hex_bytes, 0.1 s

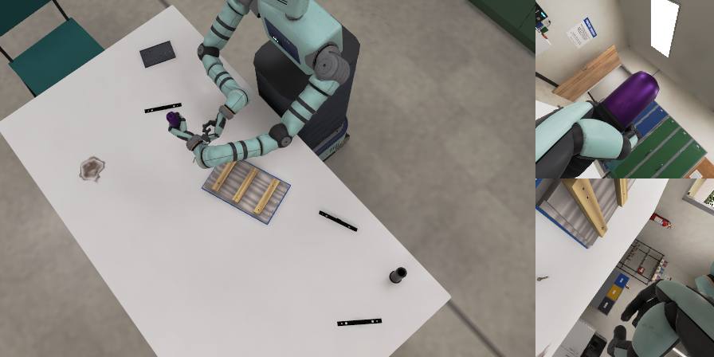R -339 1748 834, -94 33 -11, 11 -2 -99, 3, tips 15 28 90, 15 50 92, 6 36 62. L -396 1538 824, -11 -21 97, 99 8 13, 0, tips 31 -52 87, 16 -28 63, 5 -27 62. Base. Camera 1909, -4 94 34, 100 5 0

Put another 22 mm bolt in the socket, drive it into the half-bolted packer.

80270788285388288FF768008008008008008008008008007EE8307577C380F817FFF800800800800800800800800800800800800
